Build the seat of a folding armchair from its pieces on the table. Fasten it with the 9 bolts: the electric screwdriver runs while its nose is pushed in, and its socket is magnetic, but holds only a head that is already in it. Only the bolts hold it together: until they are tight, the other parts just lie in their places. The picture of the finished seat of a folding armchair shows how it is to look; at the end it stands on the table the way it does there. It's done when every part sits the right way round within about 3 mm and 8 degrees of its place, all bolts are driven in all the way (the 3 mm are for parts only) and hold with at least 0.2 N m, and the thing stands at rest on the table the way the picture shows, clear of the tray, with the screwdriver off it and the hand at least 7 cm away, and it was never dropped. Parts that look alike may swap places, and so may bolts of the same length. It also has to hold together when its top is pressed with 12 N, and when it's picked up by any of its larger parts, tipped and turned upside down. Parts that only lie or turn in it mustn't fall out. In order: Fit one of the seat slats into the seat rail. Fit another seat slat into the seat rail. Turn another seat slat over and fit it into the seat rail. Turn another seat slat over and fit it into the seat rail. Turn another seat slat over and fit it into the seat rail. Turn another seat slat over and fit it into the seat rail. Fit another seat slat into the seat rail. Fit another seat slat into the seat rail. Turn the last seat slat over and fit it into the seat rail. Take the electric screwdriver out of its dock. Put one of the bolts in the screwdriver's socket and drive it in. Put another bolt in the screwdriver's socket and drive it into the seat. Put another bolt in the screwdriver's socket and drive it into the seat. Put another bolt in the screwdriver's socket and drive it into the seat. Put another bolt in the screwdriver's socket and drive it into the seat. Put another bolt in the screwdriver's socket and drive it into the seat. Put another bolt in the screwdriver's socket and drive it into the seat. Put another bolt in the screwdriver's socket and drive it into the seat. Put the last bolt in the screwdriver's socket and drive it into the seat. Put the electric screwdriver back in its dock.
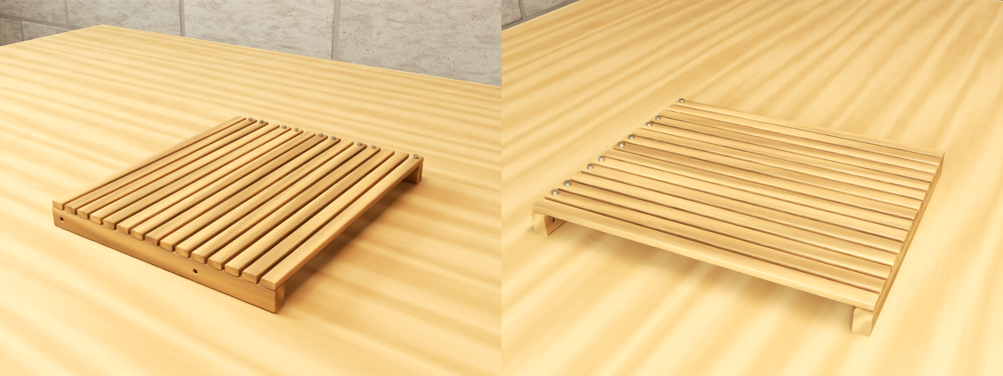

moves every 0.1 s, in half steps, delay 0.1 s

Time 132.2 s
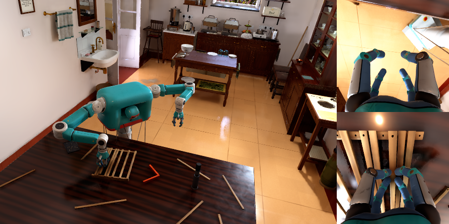C529 R408815603499600495435503576014t500487621i515500622m500514622r485500622e337752614 L542784711500600500422500437050t500532623i531500623m500469623r469500623e566730779

hold
hold
hold
hold
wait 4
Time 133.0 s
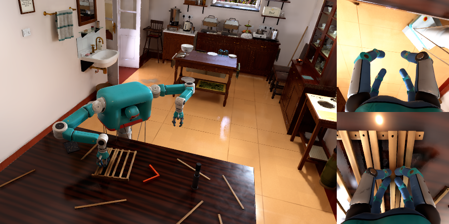C529 R408815603499600495435503576014t500487621i515500622m500514622r485500622e337752614 L542784711500600500422500437050t500532623i531500623m500469623r469500623e566730779

hold
hold
hold
hold
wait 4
